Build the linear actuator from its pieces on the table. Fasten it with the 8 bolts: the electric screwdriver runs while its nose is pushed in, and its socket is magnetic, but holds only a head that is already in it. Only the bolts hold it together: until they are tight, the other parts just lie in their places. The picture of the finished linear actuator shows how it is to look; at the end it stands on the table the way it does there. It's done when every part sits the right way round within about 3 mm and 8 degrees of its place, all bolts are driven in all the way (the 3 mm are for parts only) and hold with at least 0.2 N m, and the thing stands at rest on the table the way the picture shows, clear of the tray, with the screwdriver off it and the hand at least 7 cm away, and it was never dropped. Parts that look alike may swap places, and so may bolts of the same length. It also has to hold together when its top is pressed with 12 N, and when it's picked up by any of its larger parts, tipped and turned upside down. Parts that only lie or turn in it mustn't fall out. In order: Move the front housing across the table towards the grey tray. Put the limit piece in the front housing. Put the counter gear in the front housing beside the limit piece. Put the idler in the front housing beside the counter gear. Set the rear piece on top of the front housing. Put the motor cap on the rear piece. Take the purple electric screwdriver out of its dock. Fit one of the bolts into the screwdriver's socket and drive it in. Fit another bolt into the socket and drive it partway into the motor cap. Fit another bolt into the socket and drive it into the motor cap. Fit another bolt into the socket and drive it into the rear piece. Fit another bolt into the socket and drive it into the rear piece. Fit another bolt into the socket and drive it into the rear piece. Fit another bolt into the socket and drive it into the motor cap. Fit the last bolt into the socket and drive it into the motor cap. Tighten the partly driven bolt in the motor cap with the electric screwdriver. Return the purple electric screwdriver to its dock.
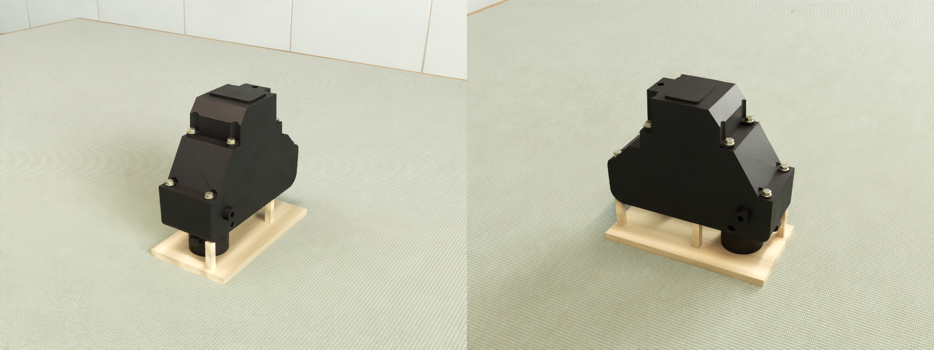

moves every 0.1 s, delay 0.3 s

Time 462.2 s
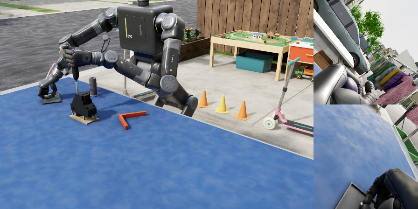C521 R351657671494600498409494459000t518540606i519553608m506544569r490541562l479540556e364602761 L387581633407487533532511594000t537436603i519465571m505466570r491470566l478469561e510629642

hold
Rt501501500
hold
hold
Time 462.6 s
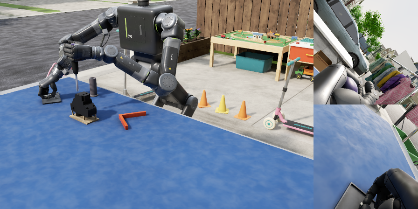C521 R351657671494600498409493459000t518540606i519553608m506544569r490541562l479540556e364602761 L387576634407487533532510594000t537436603i519465571m505466570r491470566l478469561e508626639

Lm500489490
hold
hold
hold
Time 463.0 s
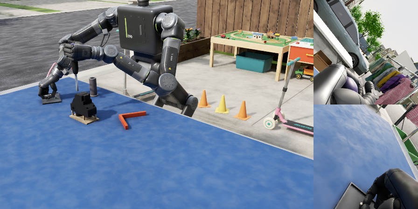C521 R351657671494600498409493459000t518540606i519553608m506544569r490541562l479540556e364602761 L387576634407487533532510594000t537436603i519465571m505466570r491470566l478469561e507626639

hold
hold
hold
Ll499490488
hold
hold
hold
Lr498489488
hold
hold
Ll500490488
hold
Rt500501499 Li503490484
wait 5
Li502490484
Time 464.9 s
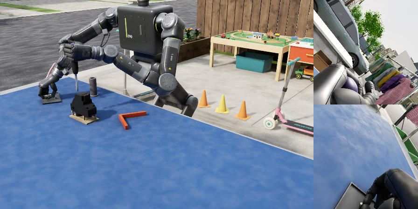C521 R351657671494600498409493459000t518540606i519553608m506544569r490541562l479540556e364602761 L387576634407487533532510594000t537436603i520465571m506466570r491470566l478469561e508626639

hold
hold
Lr499489488
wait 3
Ri500499500
hold
hold
Li501489484
R501497500
R501493501 L502497500
R501486501 L502496500l500489488
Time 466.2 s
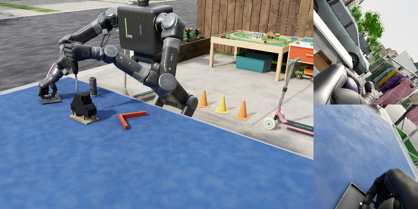C521 R351657671494600498409493459000t518540606i519553608m506544569r490541562l479540556e364602761 L387576634407487533532510594000t537436603i520465571m506466570r491470566l478469561e508626639

R501478501499500500500 L501495501
R502473500498499497500 L501494501
R503475499495497494500 L501493501
R505481499493495490500 L501491501
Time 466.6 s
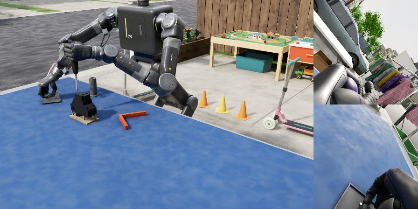C521 R351655671494600498409494459000t518540606i519553608m506544569r490541562l479540556e364601761 L387576634407487533532510594000t537436603i519465571m506466570r491470566l478469561e508626639

R505487500492494489500 L500490502
R506489500492493488500 L499489504
R506491500492494488500e497491516 L498490506499501499500i502490483
R507491499492494488500 L497490509l500490488
